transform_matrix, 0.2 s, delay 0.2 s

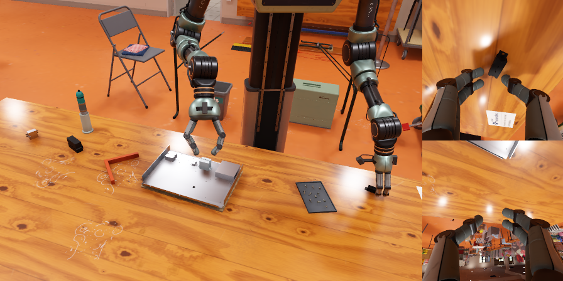R 420 -300 252, 56 0 -83, 0 100 0, 33, tips 0 -26 145, 12 25 147, -12 25 147. L 359 317 22, 15 15 -98, -95 31 -10, 30, tips 0 24 145, 12 -23 147, -12 -23 146. Base. Camera 1203 -338 827, -82 6 -57, 6 100 2
right matrix: -0.825 0.003 0.565 0.420 0.005 1.000 0.001 -0.300 -0.565 0.003 -0.825 0.252; gripper: 0.033; thumb: 0.000 -0.026 0.145; index: 0.012 0.025 0.147; middle: -0.012 0.025 0.147
left matrix: -0.285 -0.947 0.150 0.359 -0.940 0.307 0.150 0.317 -0.188 -0.098 -0.977 0.022; gripper: 0.030; thumb: 0.000 0.024 0.145; index: 0.012 -0.023 0.147; middle: -0.012 -0.023 0.146
base: 0.000 0.000 0.000

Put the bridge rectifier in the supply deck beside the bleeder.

right matrix: -0.825 0.003 0.565 0.420 0.004 1.000 0.001 -0.301 -0.565 0.003 -0.825 0.252; middle: -0.012 0.024 0.147
left matrix: -0.285 -0.947 0.147 0.360 -0.940 0.307 0.151 0.317 -0.188 -0.095 -0.978 0.019; index: 0.012 -0.023 0.146
